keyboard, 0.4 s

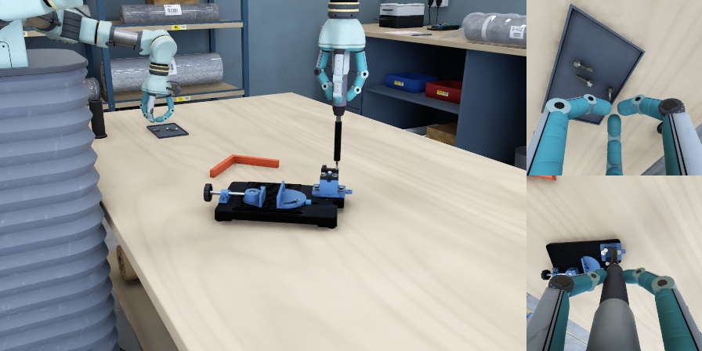R 153 209 1052, -1 100 -1, 73 0 -68, 21, tips 0 -20 146, 16 10 145, -15 8 146. L -349 404 1613, -16 98 -9, -9 -10 -99, 11, tips 0 13 132, 11 -6 133, -12 -7 132. Base. Camera 438, 0 34 94, 100 1 0

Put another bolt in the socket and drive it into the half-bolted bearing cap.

R> a1 r3 w2 x15 index 0 1 1
